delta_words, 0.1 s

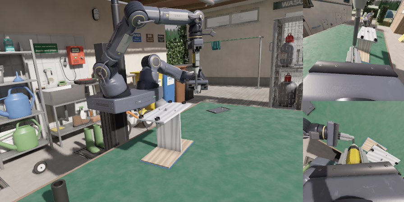R 231 59 1055, 0 100 0, 4 0 -100, 33. L 235 210 1065, -29 19 -94, -95 0 30, 2. Base. Camera 436, -2 23 97, 100 7 0

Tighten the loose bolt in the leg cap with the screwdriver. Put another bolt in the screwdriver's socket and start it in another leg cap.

R right 2 away 1 cw 11 close 33 L up 1 tipaway 0 close 2
